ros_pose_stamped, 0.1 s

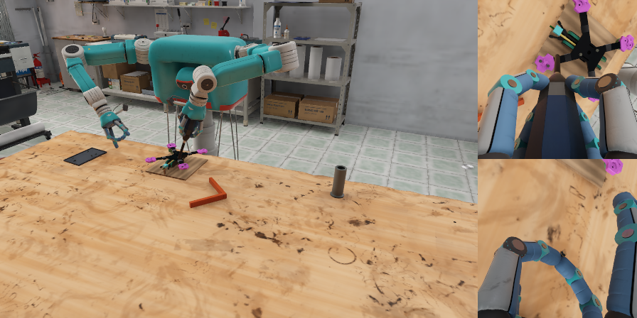R 417 -165 81, 11 61 -79, 95 -30 -9, 0, tips 0 -5 111, 75 0 122, 0 6 111, -76 0 122. L 470 192 191, -3 -38 -92, -18 -91 38, 27, tips 0 20 122, 21 0 122, 0 -20 122, -20 0 122. Base. Camera 1450 790 635, -83 -34 -44, -38 93 0
right_pose: {position: {x: 0.4170, y: -0.1651, z: 0.0806}, orientation: {x: -0.771, y: -0.547, z: -0.235, w: 0.228}}
right_gripper: {position: 0.0000}
right_thumb: {thumb_x: 0.0000, thumb_y: -0.0050, thumb_z: 0.1109}
right_index: {index_x: 0.0749, index_y: 0.0000, index_z: 0.1223}
right_middle: {middle_x: 0.0000, middle_y: 0.0059, middle_z: 0.1110}
right_ring: {ring_x: -0.0756, ring_y: 0.0000, ring_z: 0.1217}
left_pose: {position: {x: 0.4696, y: 0.1916, z: 0.1909}, orientation: {x: 0.976, y: -0.092, z: 0.001, w: 0.196}}
left_gripper: {position: 0.0273}
left_thumb: {thumb_x: 0.0000, thumb_y: 0.0203, thumb_z: 0.1218}
left_index: {index_x: 0.0207, index_y: 0.0000, index_z: 0.1218}
left_middle: {middle_x: 0.0000, middle_y: -0.0204, middle_z: 0.1222}
left_ring: {ring_x: -0.0199, ring_y: 0.0000, ring_z: 0.1220}
base: {forward: 0.0000, left: 0.0000, turn_left: 0.000}

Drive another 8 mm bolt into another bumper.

right_pose: {position: {x: 0.4114, y: -0.1511, z: 0.0861}, orientation: {x: -0.720, y: -0.596, z: -0.273, w: 0.229}}
right_thumb: {thumb_x: 0.0000, thumb_y: 0.0038, thumb_z: 0.1038}
right_index: {index_x: 0.0748, index_y: 0.0000, index_z: 0.1224}
right_middle: {middle_x: 0.0000, middle_y: -0.0082, middle_z: 0.0989}
right_ring: {ring_x: -0.0757, ring_y: 0.0000, ring_z: 0.1217}
left_pose: {position: {x: 0.4763, y: 0.1515, z: 0.1982}, orientation: {x: 0.962, y: -0.147, z: -0.012, w: 0.230}}
left_gripper: {position: 0.0123}
left_thumb: {thumb_x: -0.0010, thumb_y: -0.0056, thumb_z: 0.1058}
left_index: {index_x: -0.0153, index_y: 0.0020, index_z: 0.0958}
left_middle: {middle_x: -0.0020, middle_y: 0.0155, middle_z: 0.0962}
left_ring: {ring_x: 0.0151, ring_y: 0.0020, ring_z: 0.0960}
